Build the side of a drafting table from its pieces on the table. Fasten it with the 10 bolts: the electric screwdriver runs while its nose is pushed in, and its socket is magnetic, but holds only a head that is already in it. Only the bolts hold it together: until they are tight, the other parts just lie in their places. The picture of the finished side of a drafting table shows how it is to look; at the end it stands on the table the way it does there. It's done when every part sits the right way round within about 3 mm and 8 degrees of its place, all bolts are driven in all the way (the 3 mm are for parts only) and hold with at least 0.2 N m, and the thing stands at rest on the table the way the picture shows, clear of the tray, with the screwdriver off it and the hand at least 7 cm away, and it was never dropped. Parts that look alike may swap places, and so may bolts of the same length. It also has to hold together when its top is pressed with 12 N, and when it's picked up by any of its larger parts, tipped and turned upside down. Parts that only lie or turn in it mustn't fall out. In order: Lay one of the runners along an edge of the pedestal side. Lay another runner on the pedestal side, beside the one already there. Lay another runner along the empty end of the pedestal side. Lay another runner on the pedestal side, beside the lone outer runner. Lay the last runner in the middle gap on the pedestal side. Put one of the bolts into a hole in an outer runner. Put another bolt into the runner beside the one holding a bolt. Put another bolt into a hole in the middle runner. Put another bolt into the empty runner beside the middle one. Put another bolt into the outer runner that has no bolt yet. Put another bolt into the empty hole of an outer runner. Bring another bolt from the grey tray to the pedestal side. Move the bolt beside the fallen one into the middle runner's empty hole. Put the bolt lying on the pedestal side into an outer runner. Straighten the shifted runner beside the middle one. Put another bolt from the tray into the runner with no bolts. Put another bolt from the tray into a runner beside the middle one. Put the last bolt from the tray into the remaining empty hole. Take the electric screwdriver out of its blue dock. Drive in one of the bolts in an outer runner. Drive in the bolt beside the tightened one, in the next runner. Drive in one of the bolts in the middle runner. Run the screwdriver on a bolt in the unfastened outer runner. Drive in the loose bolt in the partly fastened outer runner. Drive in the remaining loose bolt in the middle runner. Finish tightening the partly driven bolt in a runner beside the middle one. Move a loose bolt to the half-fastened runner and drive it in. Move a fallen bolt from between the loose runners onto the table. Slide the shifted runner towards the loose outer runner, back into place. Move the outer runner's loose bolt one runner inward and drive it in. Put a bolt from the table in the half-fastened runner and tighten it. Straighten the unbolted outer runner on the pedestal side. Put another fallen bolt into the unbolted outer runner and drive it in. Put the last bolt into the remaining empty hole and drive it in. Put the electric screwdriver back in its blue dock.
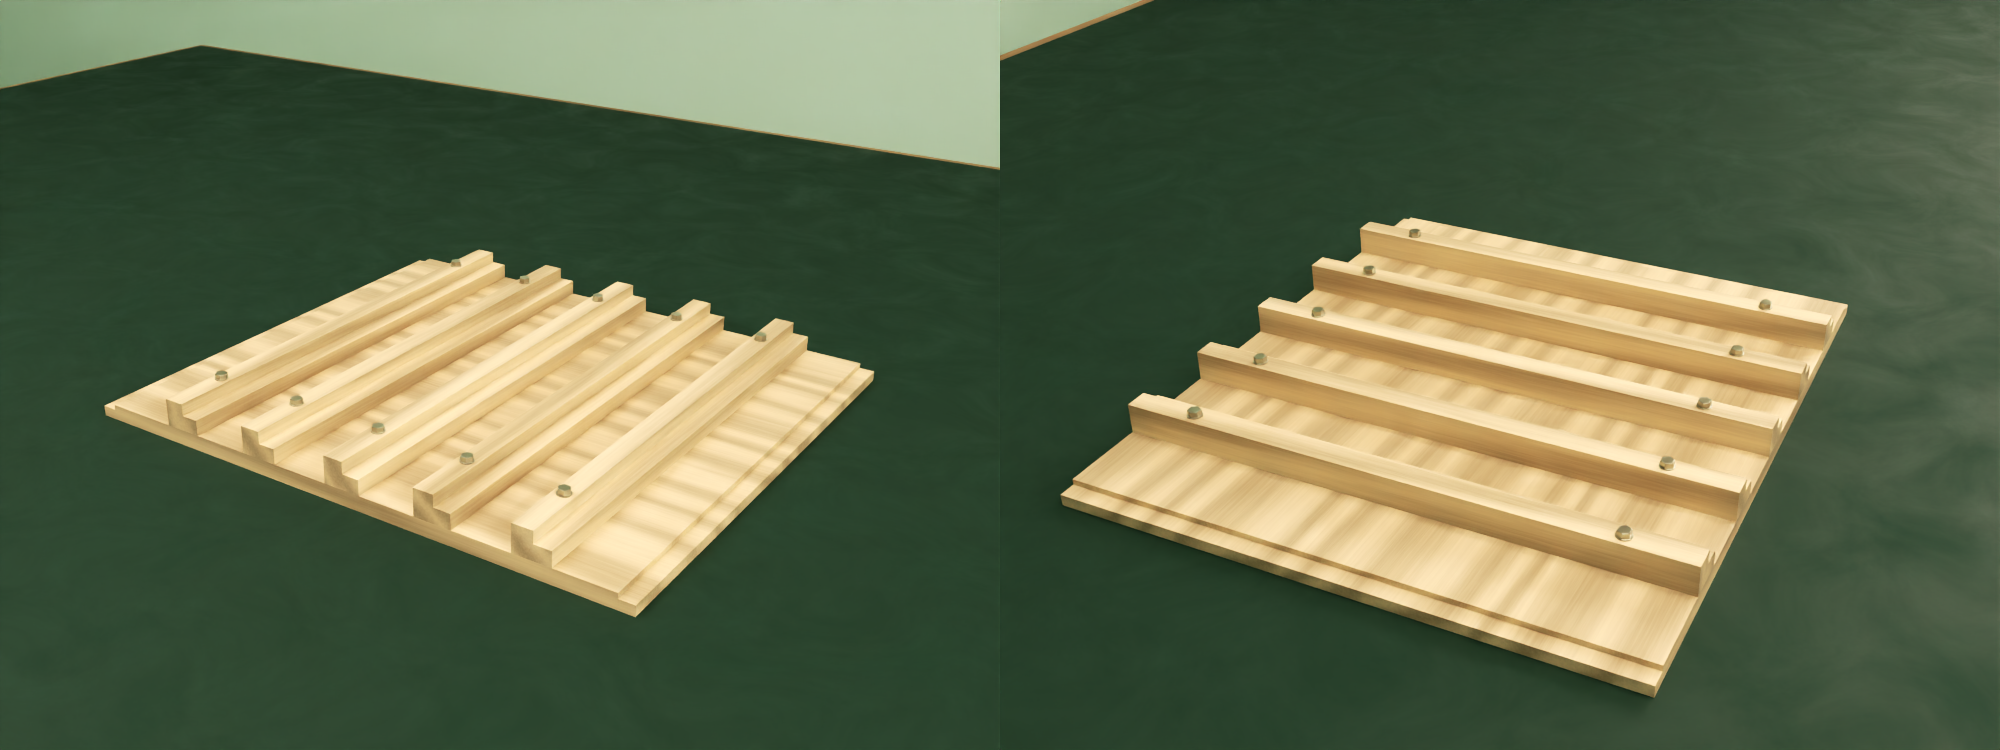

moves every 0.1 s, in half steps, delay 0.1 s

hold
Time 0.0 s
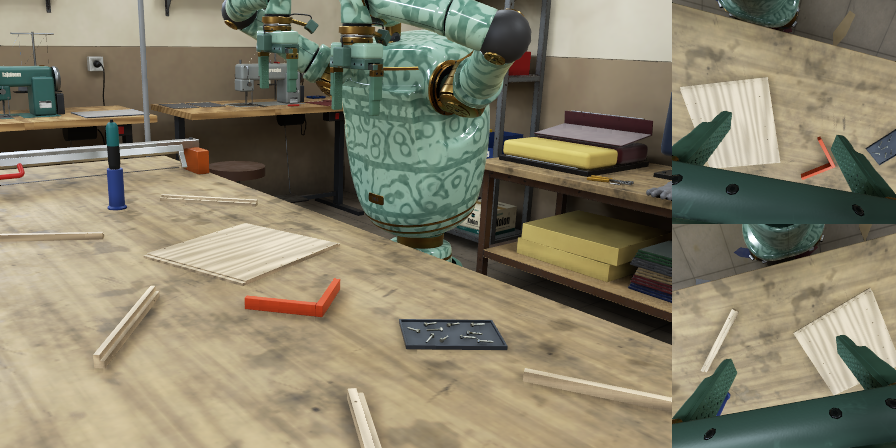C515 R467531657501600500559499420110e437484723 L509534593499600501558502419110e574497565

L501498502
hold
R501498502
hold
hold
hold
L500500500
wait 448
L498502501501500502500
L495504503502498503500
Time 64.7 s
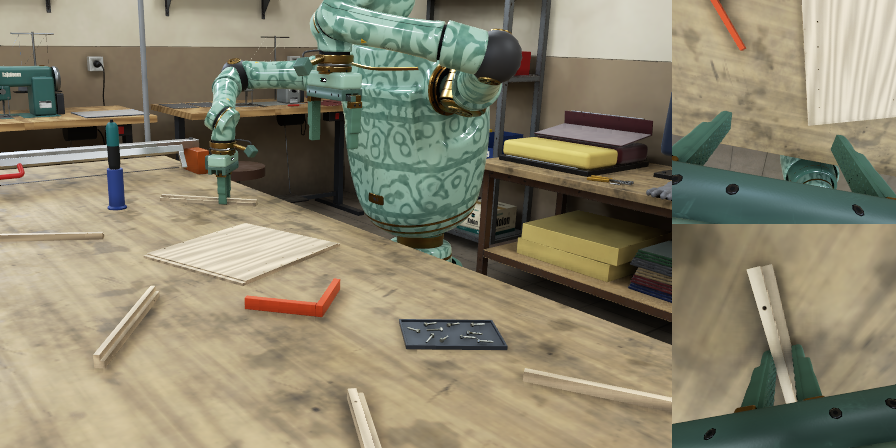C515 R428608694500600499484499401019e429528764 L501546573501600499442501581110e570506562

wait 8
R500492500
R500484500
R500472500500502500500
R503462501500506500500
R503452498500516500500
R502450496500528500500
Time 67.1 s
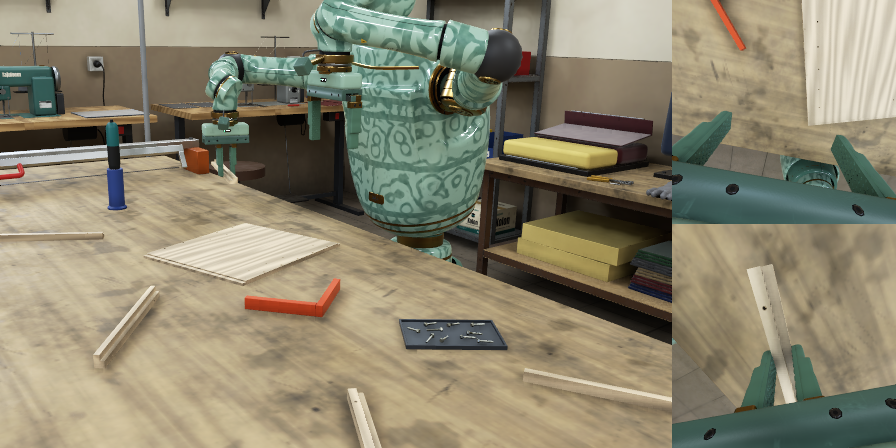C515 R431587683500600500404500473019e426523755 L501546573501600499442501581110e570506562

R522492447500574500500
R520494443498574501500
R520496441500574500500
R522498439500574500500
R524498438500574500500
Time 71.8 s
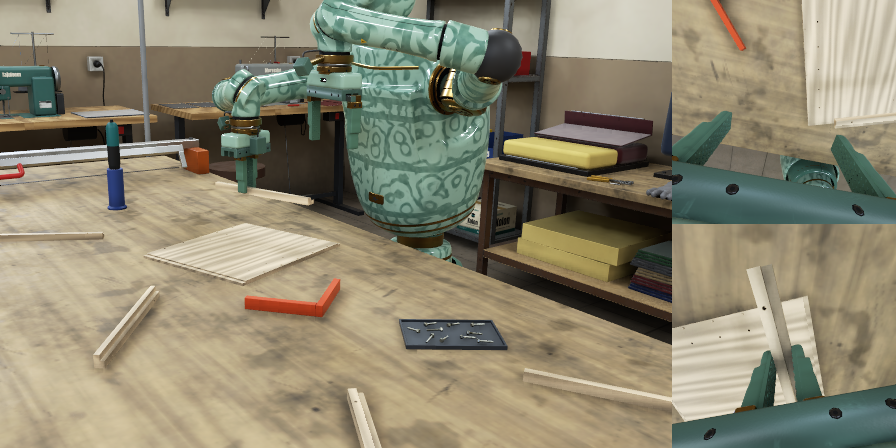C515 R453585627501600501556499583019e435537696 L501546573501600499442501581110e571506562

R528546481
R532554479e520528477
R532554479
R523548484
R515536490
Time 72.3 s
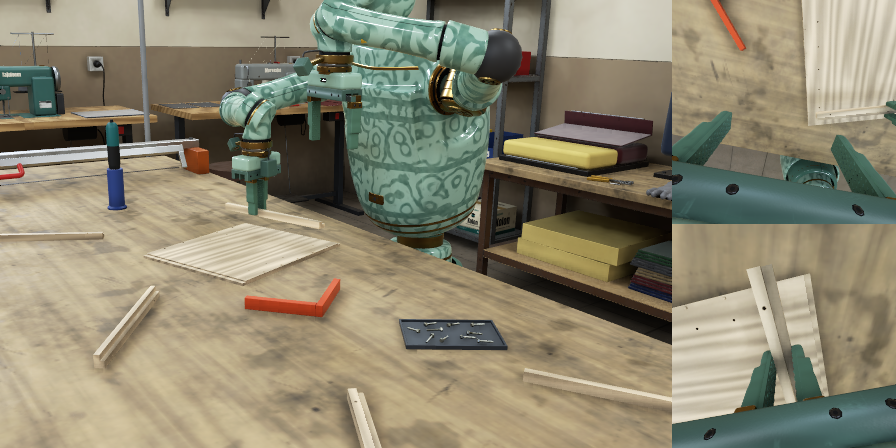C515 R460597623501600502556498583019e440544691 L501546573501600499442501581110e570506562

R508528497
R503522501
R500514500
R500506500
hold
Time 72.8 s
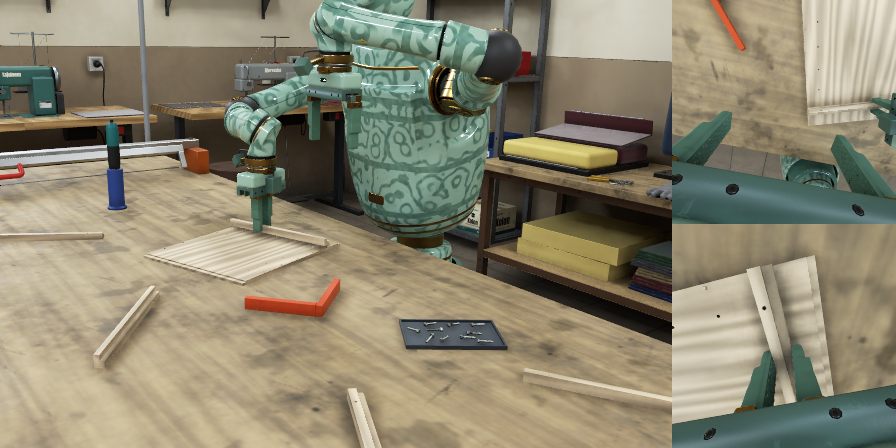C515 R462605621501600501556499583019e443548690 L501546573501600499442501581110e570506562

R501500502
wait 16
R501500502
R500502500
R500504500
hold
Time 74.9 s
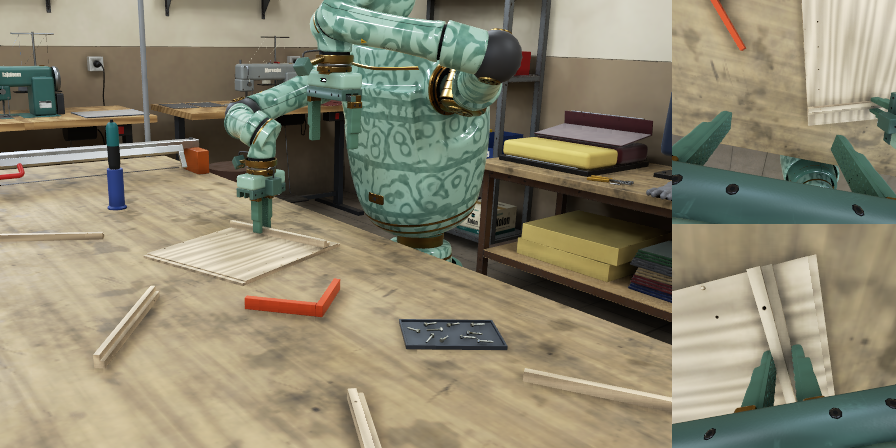C515 R462606621501600501556499583019e443549690 L501546573501600499442501581110e570506562

R501502502
R501504502
R501506502
R501508502
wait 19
R501508502500500500514
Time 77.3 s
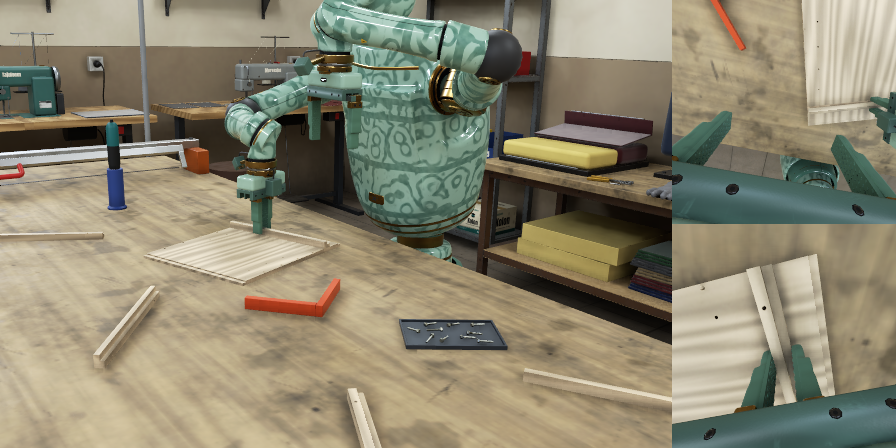C515 R462606621501600501556499583019e443549690 L501546573501600499442501581110e570506562

R501508502500500500509
R500506500500500500504
R500500500
R500496500
R502484499
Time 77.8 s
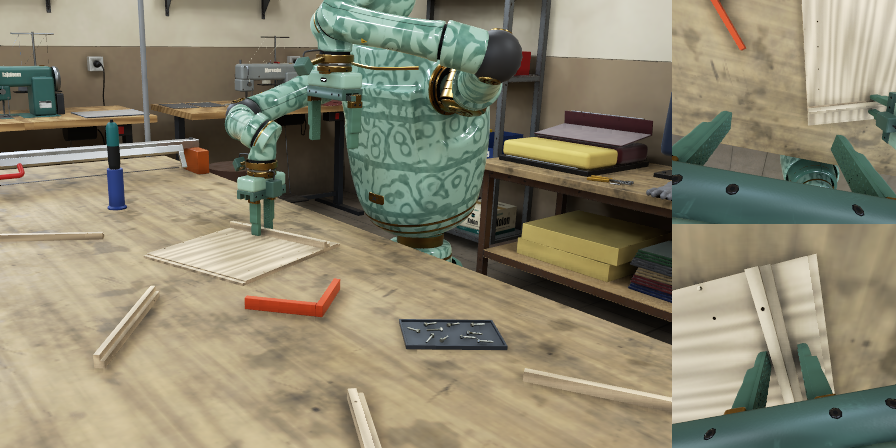C515 R462607621500600501556499583031e443549690 L501546573501600499442501581110e570506562

R502466499
R500444500
R500426500500500500503
R501430502
R501444502
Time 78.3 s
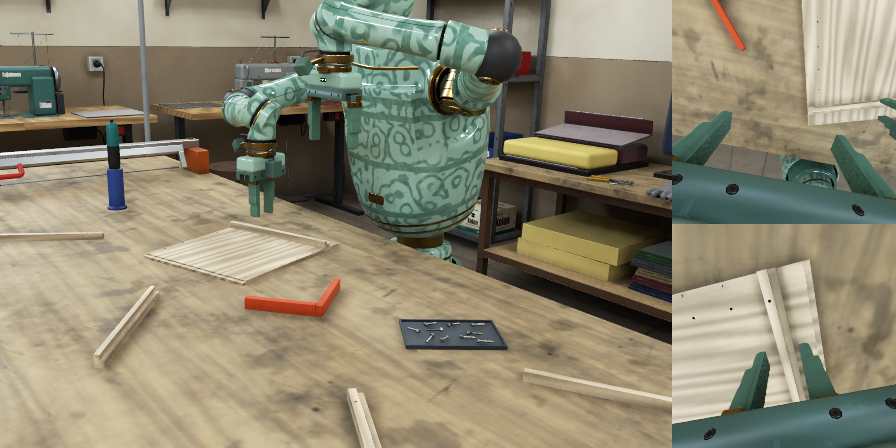C515 R462594621500600501556499583034e441543690 L501546573501600499442501581110e571506562

R498466501
R498484501
hold
hold
hold
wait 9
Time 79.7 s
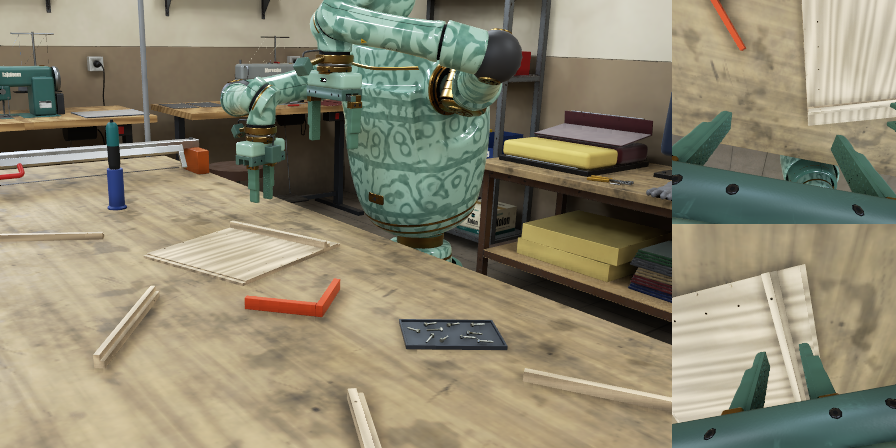C515 R462588621501600501556499583034e440538689 L501546573501600499442501581110e570506562

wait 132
B500499503
B501496513
B503491527
B505486542
B506482555
B508479565
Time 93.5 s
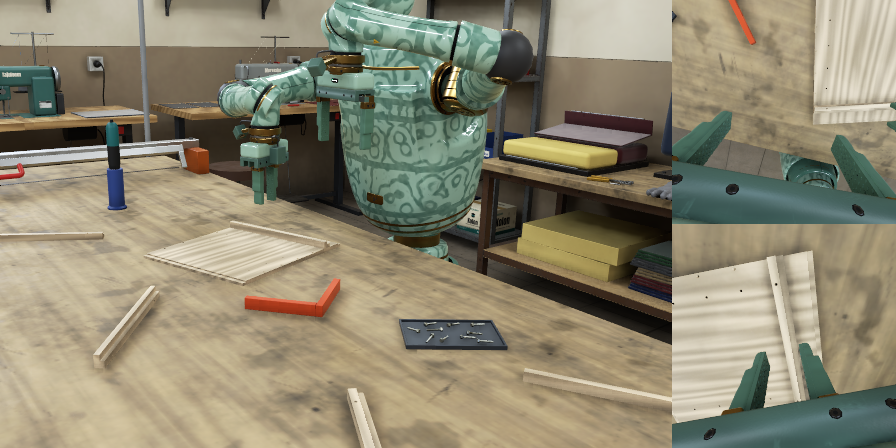C515 R465588616500600501550499587034e438538683 L508546571501600499436501577110e578506566

B509478571
B509477575
B508477573
B508478568
B507481559
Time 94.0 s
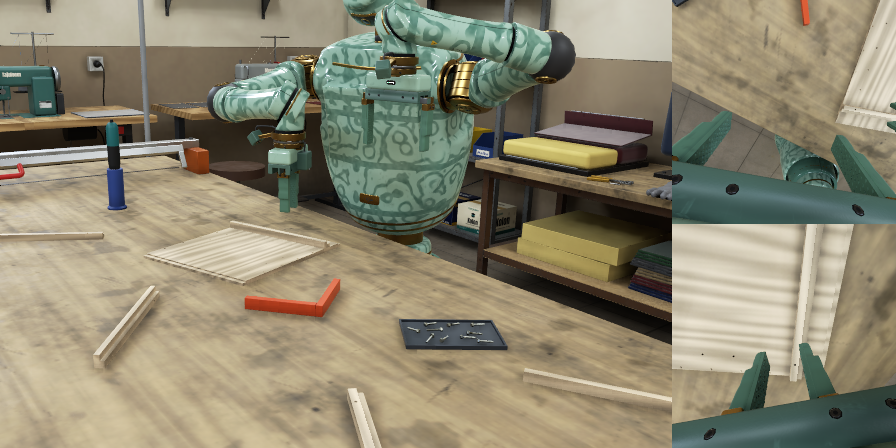C515 R479588601500600501526499596034e437538659 L532547568501600500419501558110e601506581

B506484548
B504489534
B502494518
hold
hold
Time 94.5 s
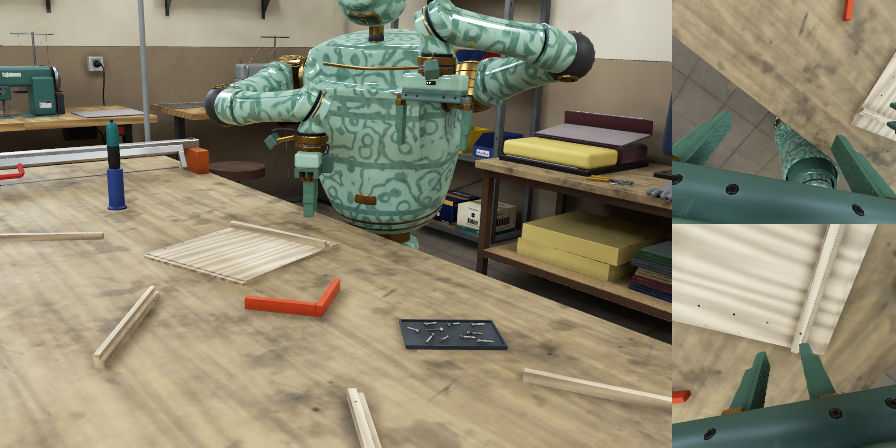C515 R489588594500600501511499599034e439537644 L547546570501600500411501545110e613506593

hold
hold
hold
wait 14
R492498503500494500500
R483498504500486500500
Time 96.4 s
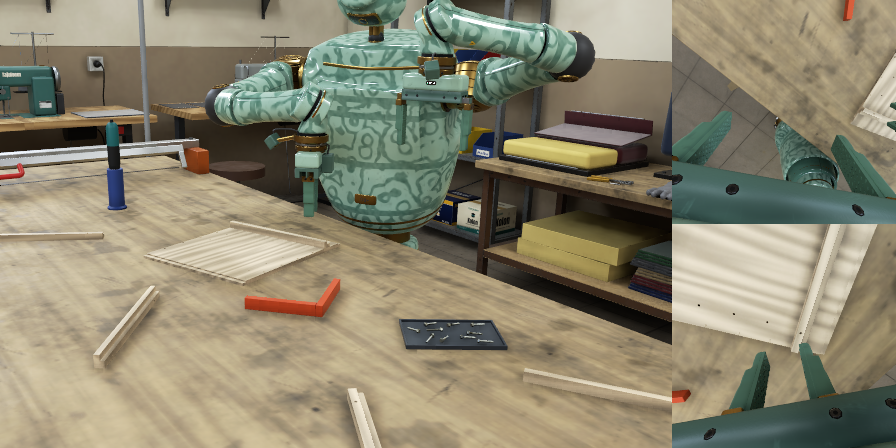C515 R489588594500600501511499599034e439538645 L547546570501600500411501545110e613506593

R468498507499474503500
R453498510501464504500
R436498512501452504500
R424498515502440506506
R417498517502436506500
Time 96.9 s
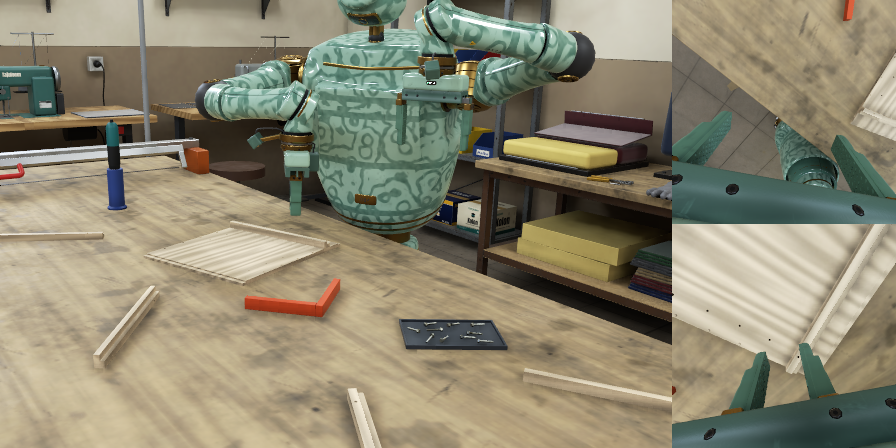C515 R479588596497600501484498599034e431535648 L547546570501600500411501545110e613506593

R415496516502434506508
R415496516504432507500
R415496516504432507506
R415496516504432507500
R414496515506432508500
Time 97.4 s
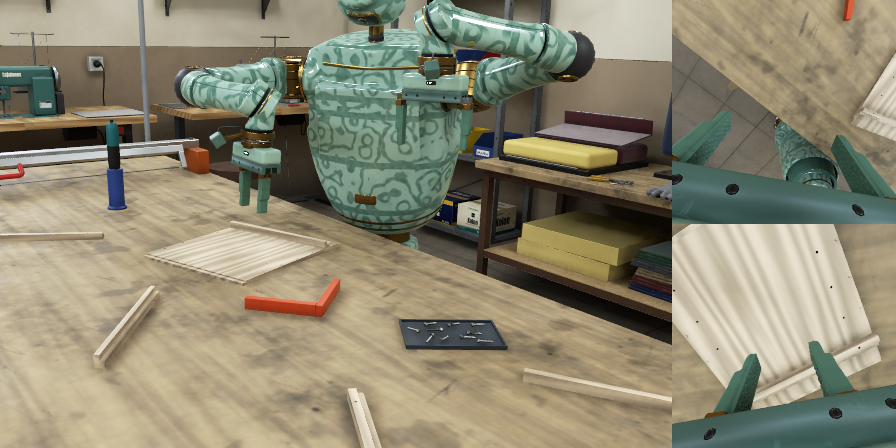C515 R456587600491600500430494572054e418528658 L547546570501600500411501545110e613506593

R414494515507432507500
R416496515507434507500
R415496516507434507500
R414496515508432509504
R414498515510432508500
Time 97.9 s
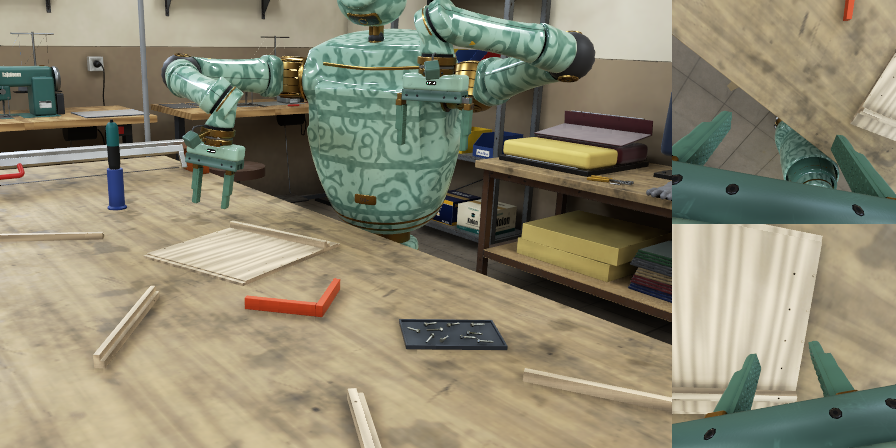C515 R432587603486599499403486518054e409521668 L547546570501600500411501545110e613506593

R414498515510434508497
R414496515511434509500
R415496516513434508500
R414494515513434508500
R415496516513432508500
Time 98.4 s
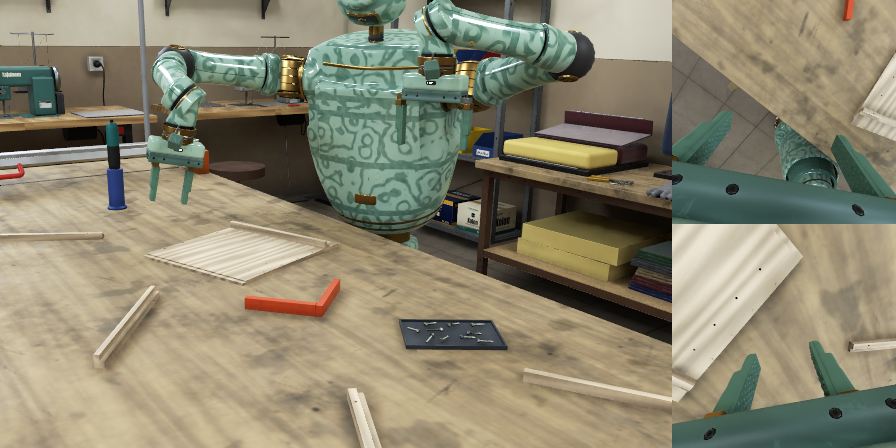C515 R409586606480598498412481457055e404517677 L547546570501600500411501545110e613506593

R415494516513432508500
R415496516516434509500
R414496515516434509500
R415496516516434509500
R416496515516436509500
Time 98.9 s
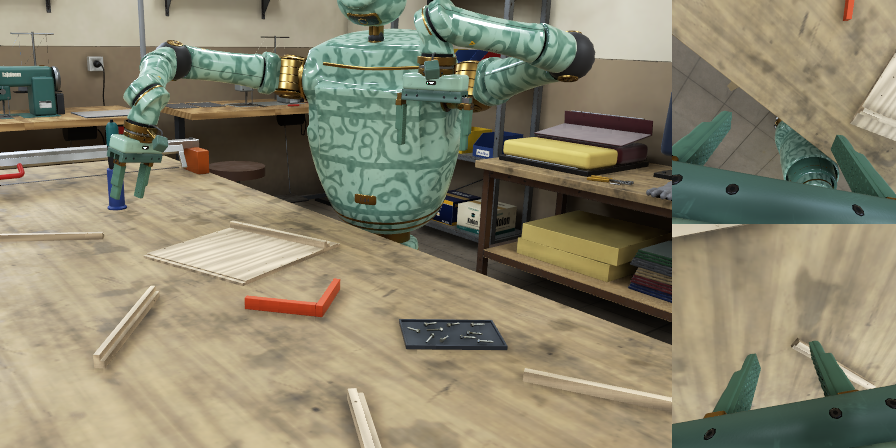C515 R387585610475597497455485412055e401515683 L547546570501600500411501545110e613506593

R421496515517438510500
R431498512516448509500
R445498511512458507500
R463498506508470504500
R477498506505482504500
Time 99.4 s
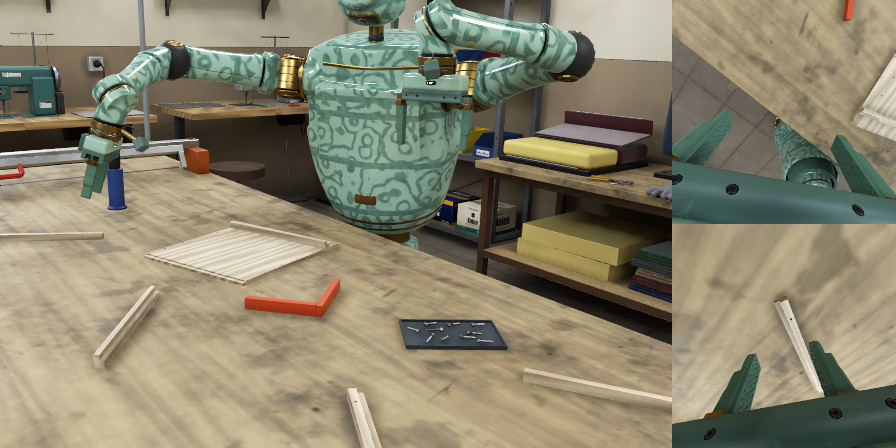C515 R368585613471595496504497400055e400515685 L547546570501600500411501545110e613506593

R489498502504492502500
hold
R500498500500500500500
hold
hold
hold
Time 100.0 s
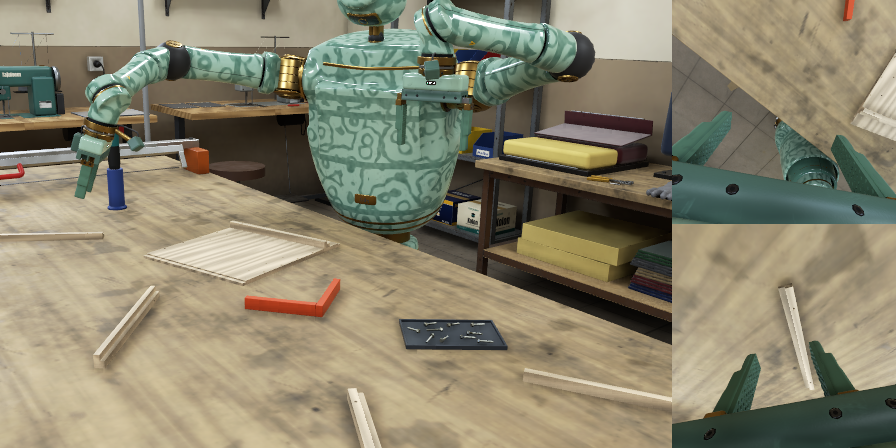C515 R365585614470595496513500401055e400515685 L547546570501600500411501545110e613506593

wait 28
R500500500500500500503
R496506498
R488516493500498500492
R477534487
R468548481500498500484
R465556480
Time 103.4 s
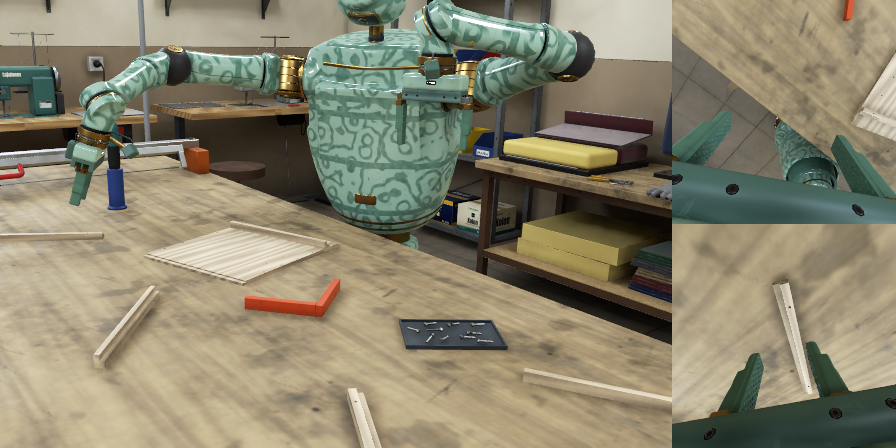C515 R361590611470595496513500401042e401518682 L547546570501600500411501545110e613506593

R465556480498498501497
R471550486498498501500
R480542492
R485532496
R489526498
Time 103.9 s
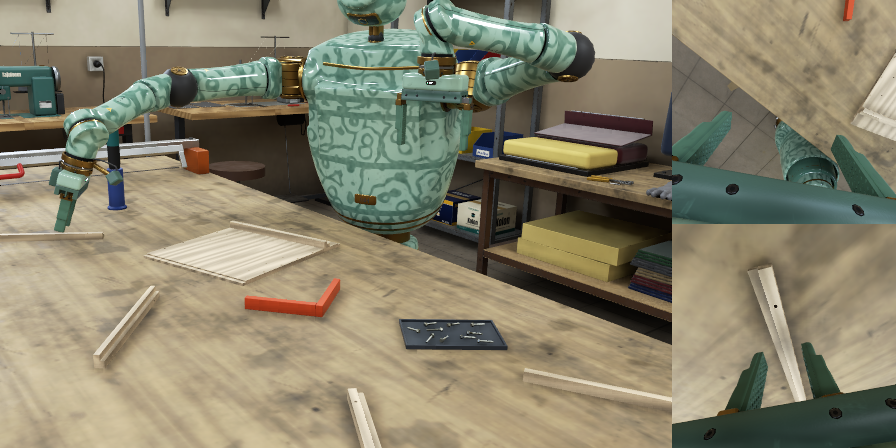C515 R354603608470595495515500401039e406530672 L546546570501600500411501545110e613506593

R494518499
R497512499500500500503
hold
R501500502500500500495
hold
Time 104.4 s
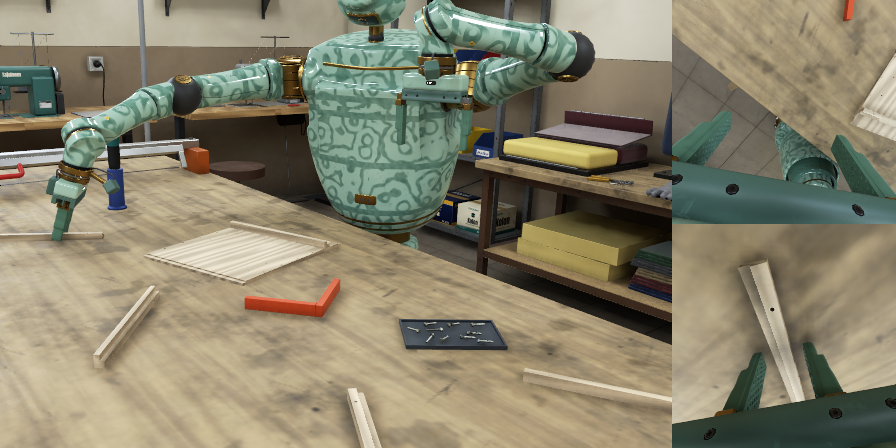C515 R352607607470595495515500401042e409535668 L547546570501600500411501545110e613506593

R501498502498500501460
R500498500
hold
hold
hold
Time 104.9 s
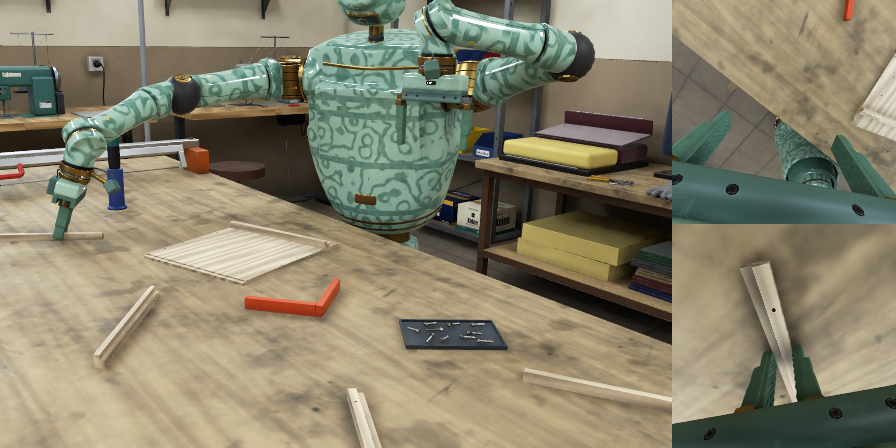C515 R353607607470595495515499401019e409534669 L547546570501600500411501545110e613506593

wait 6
R501496502
R500490500
R500482500
R502470499
R506456501500502500500
R517444500502508499500
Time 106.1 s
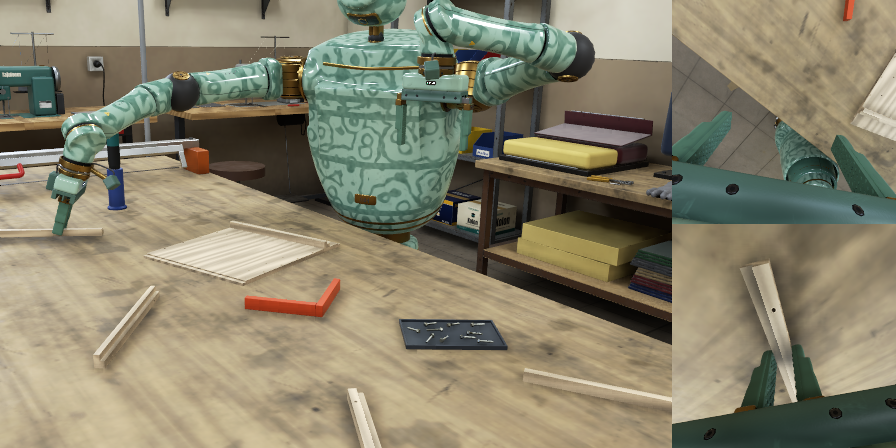C515 R353604607470595495515499401019e408532670 L546546570501600500411501545110e613506593

R531440499501514497500
R547444498501518497500
R564452495501522497500
R580462494502524499500
R593474491502522499500
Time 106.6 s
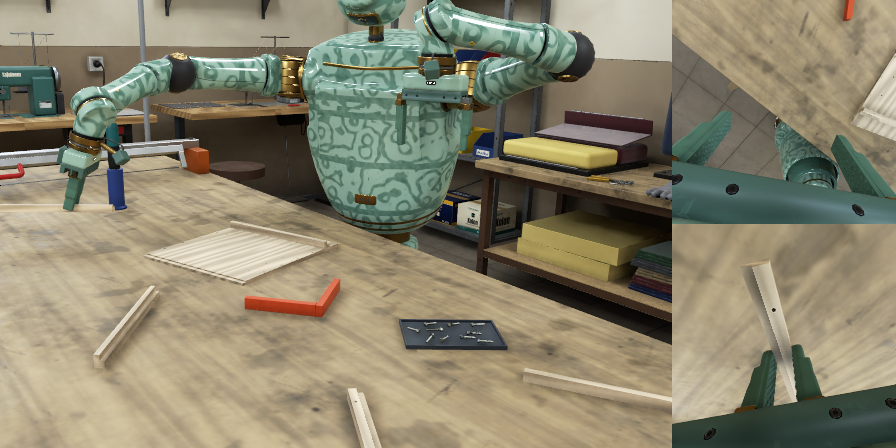C515 R362590606471596499502499400019e405521674 L546546570501600500411501545110e613506593

R597482490499520498500
R597488490499518498500
R597492490501518497500
R600494488502516499500
R602496487502514499500
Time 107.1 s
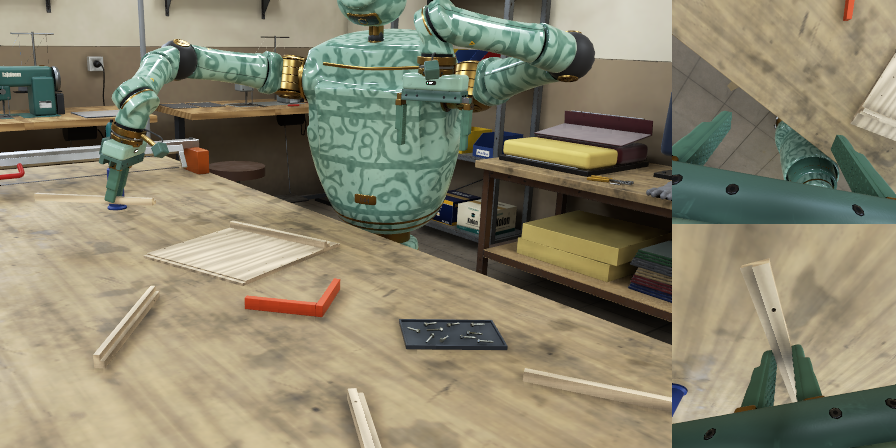C515 R386585604471596504483499401019e407514673 L546546570501600500411501545110e613506593

R602496487500514500500
R602496487500514500500
R604496486500514500500
R605496487500514500500
R606498489502514499500
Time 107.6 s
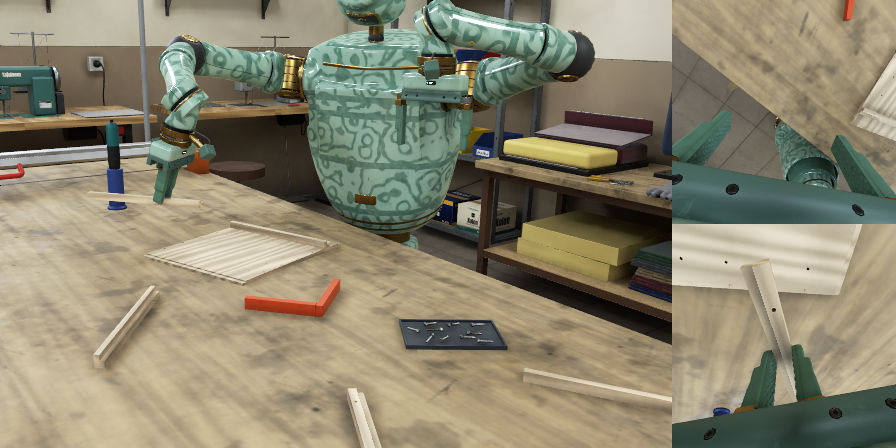C515 R413584600472596508470499404019e414511664 L546546570501600500411501545110e613506593

R606500489502514499500
R606500489500514500500
R607500491500514500500
R607498491500514500500
R603498489500514500500
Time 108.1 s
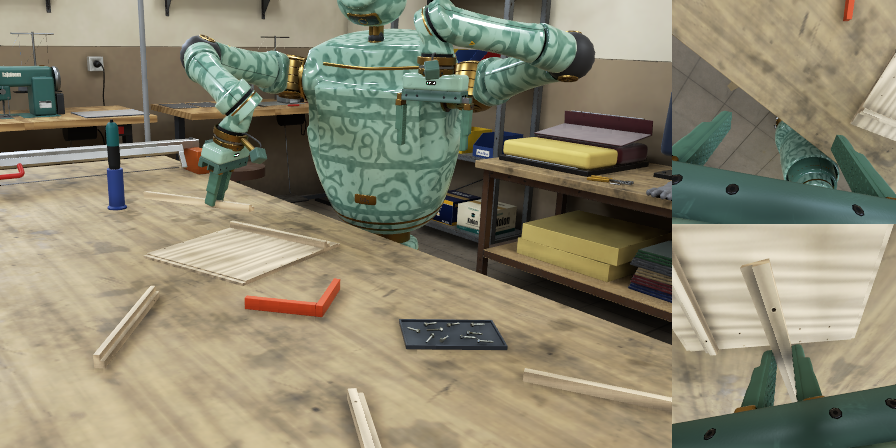C515 R441585597473595512458500409019e425511653 L547546570501600500411501545110e613506593

R600496488500514500500
R600494488501514502500
R593494491499514503500
R578496491498512501500e554512476
R560496493500508500500
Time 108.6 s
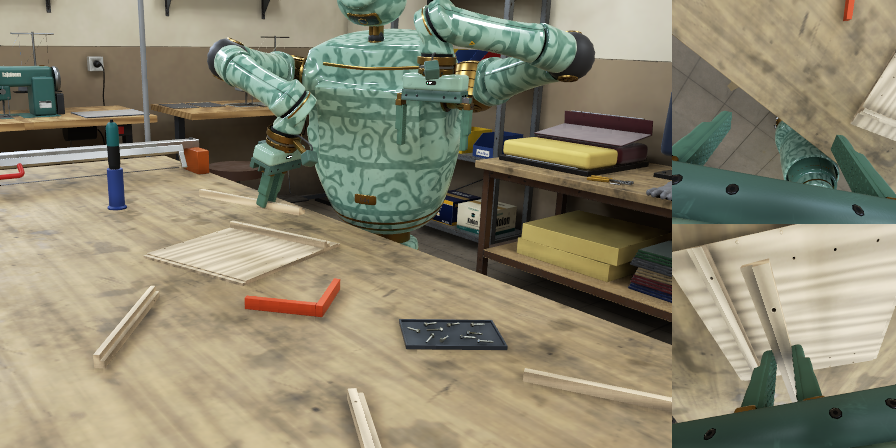C515 R467584594473595516446499416019e443513643 L547546570501600500411501545110e613506593

R539498498500506500500
R525496498
R510498501
hold
hold
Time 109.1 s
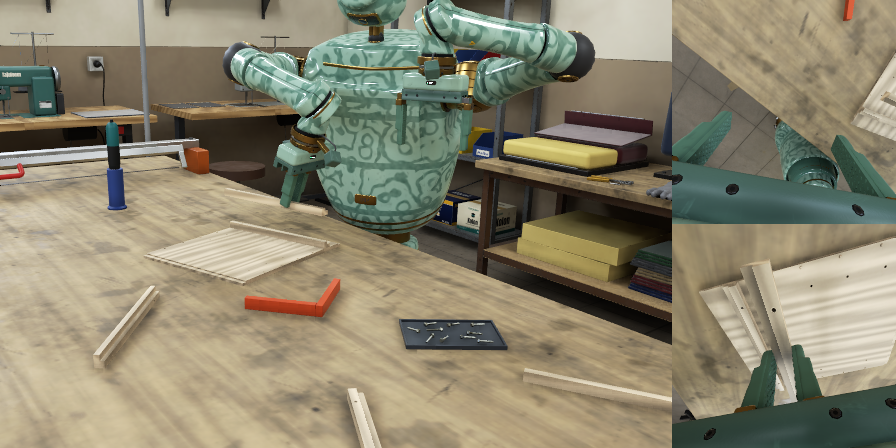C515 R477583593474595517442499418019e450514640 L547546570501600500411501545110e613506593

hold
hold
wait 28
R498506504
R494516506
R488532511
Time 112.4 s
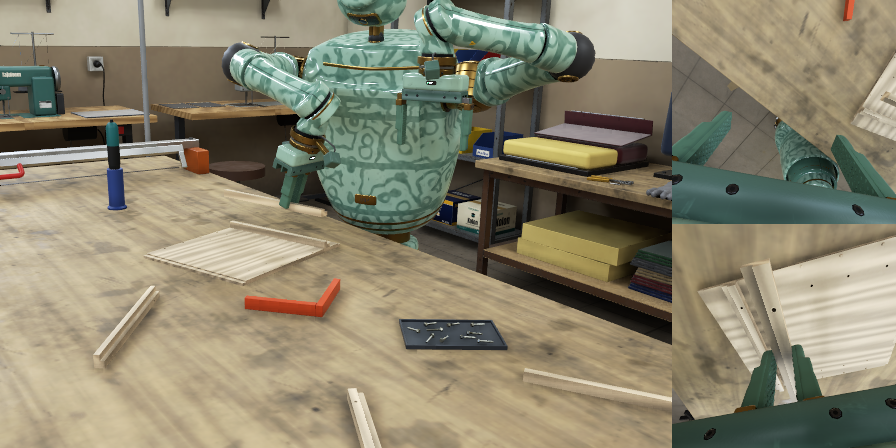C515 R476584593474595517442499418019e449514640 L547546570501600500411501545110e613506593

R482546517502498499500
R479554519
R478554517501498497500
R483548514
R489538509500498500500
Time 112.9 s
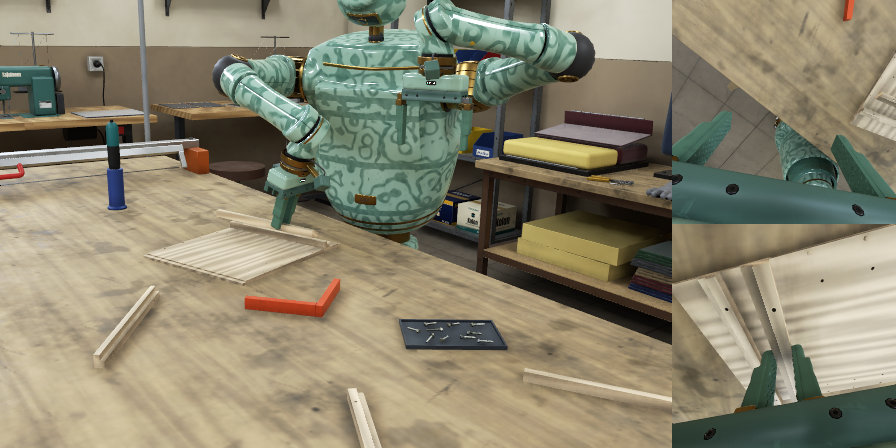C515 R471597597475595518444501417019e444521641 L547546570501600500411501545110e613506593

R495526503
R499520503
R501514502
R500510500
hold
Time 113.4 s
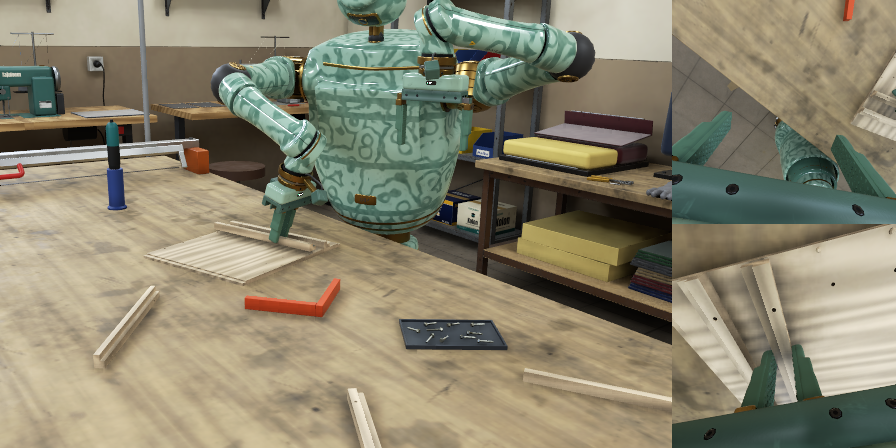C515 R471604597475595518444500417019e443526642 L547546570501600500411501545110e613506593

hold
R499498503
hold
hold
hold
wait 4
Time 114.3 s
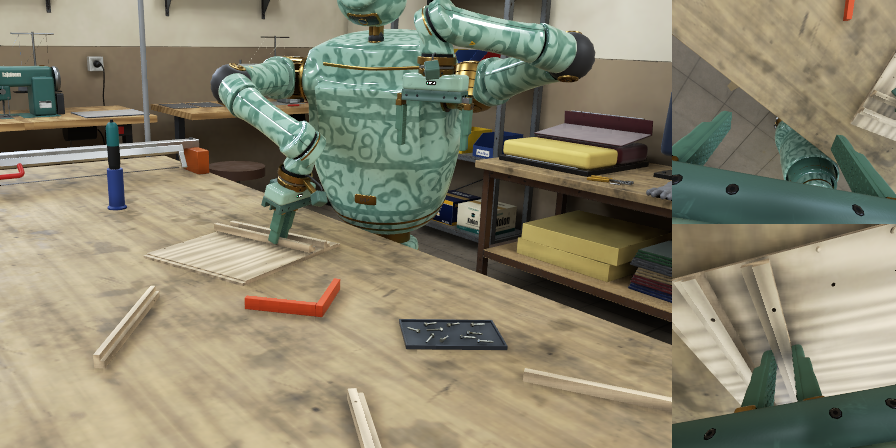C515 R470604598475595518444500417019e443526642 L547546570501600500411501545110e613506593

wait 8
R500500500
hold
R501502502
R501502502
R501504502
hold
R501502502
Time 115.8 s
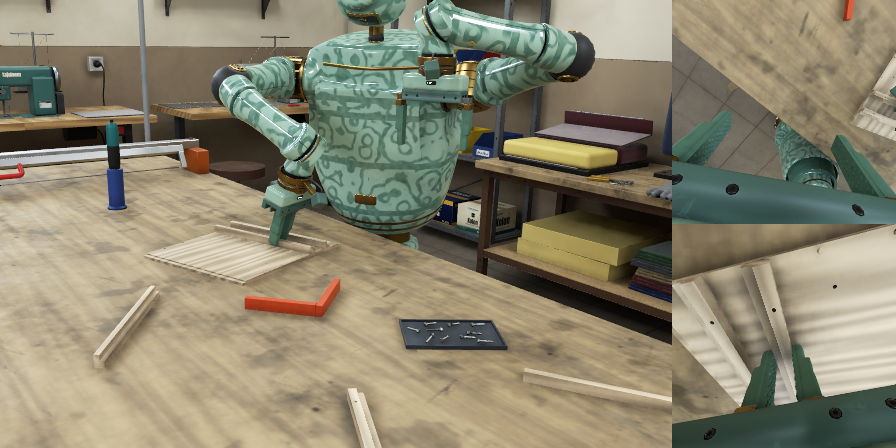C515 R471605597475595517444500417019e443527642 L547546570501600500411501545110e613506593

R501504502
R501504502
R500506500
hold
hold
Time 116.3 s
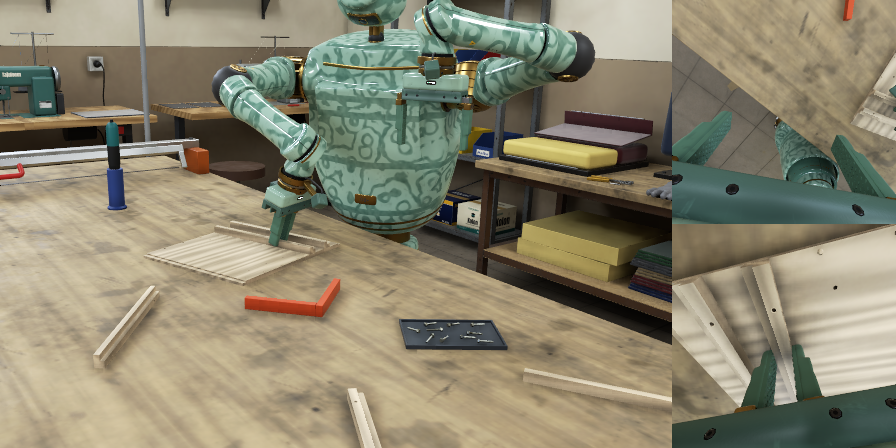C515 R471605597475595518444500417019e443527641 L547546570501600500411501545110e613506593

hold
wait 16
R500506500500500500514
R500506500500500500509
R500502500
R501496502499500498503
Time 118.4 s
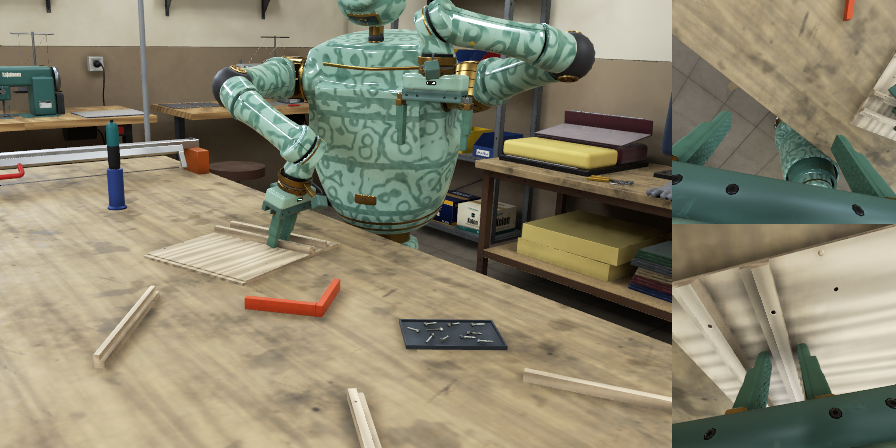C515 R470606597475595518444501417028e443527641 L547546570501600500411501545110e613506593

R501494502
R501480502500500500500
R501464502500500500505
R500442500
R499426503500500500505
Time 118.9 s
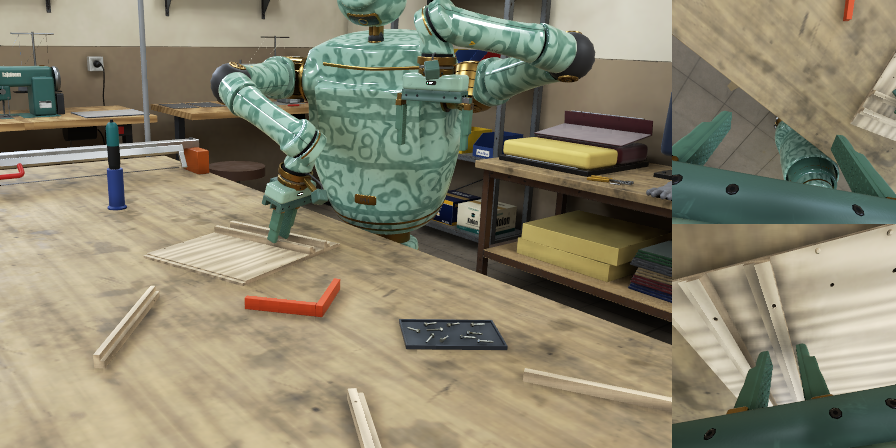C515 R471602597475595517444501417030e443525642 L547546570501600500411501545110e613506593

R501430502
R501446502e498472504
R501468502
hold
hold
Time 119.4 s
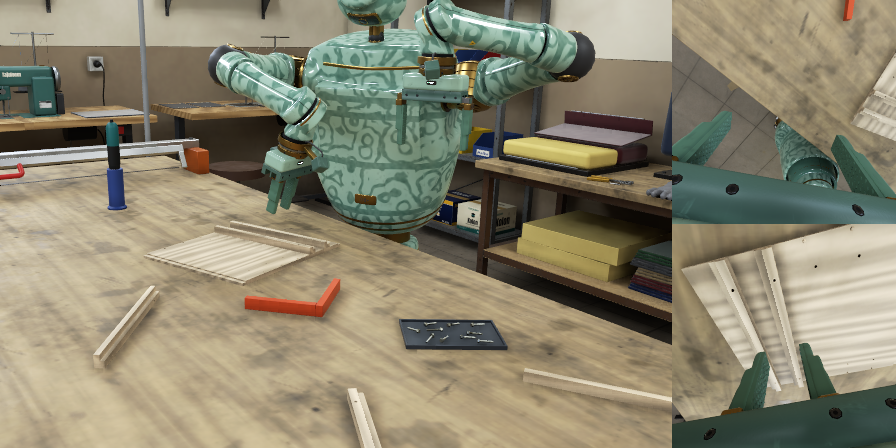C515 R471587597475595517444500417035e441515643 L547546570501600500411501545110e613506593

hold
hold
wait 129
B500500501
B502503510
B505509526
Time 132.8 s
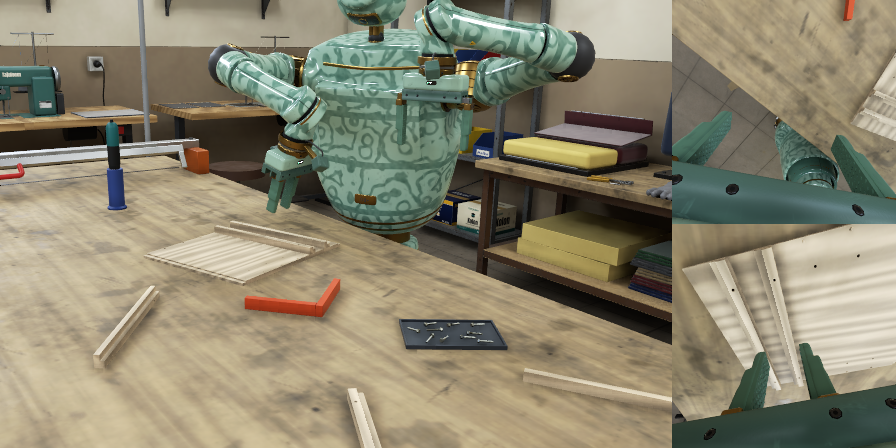C515 R471587597475595517445501417035e442515643 L547546570501600500411501545110e613506593

B508514543
B510517552
B510516551
B508512540
B504507522
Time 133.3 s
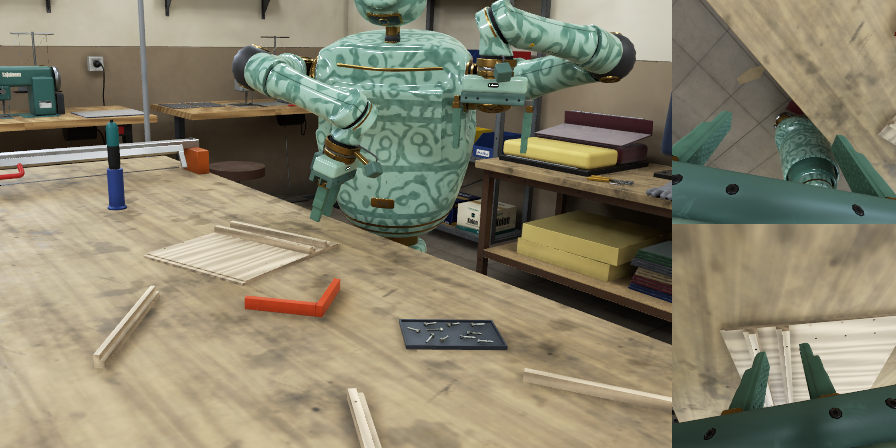C515 R495587581472595513458501409035e457515623 L575547566501600500405501530110e634506598

B503505515
B506507525
B510511541
B513514551
R503498501 B513515551
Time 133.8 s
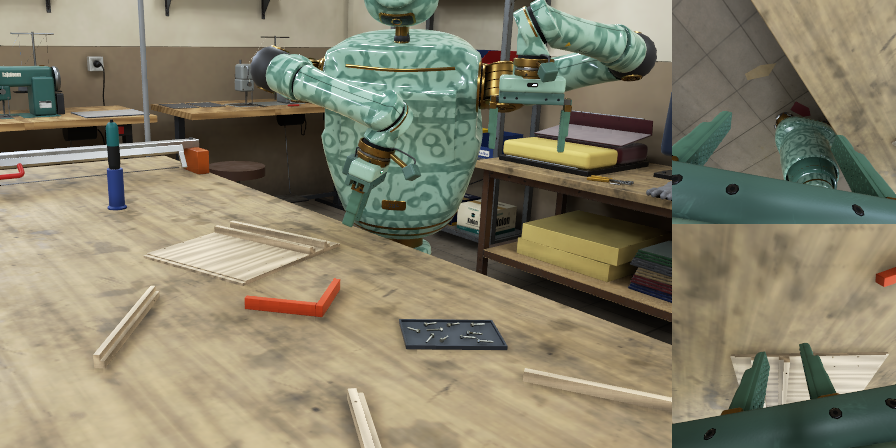C515 R512587572471595510468501405035e469515610 L592546566501600500402501520110e648506604

B510512542
B506506525
hold
hold
hold
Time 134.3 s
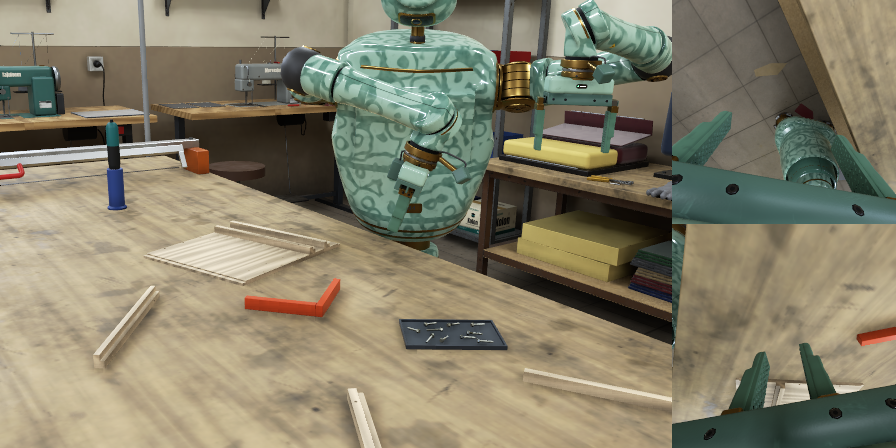C515 R528587565470595507478501402035e485515597 L609546567501600500400501510110e663506612

hold
hold
hold
hold
hold
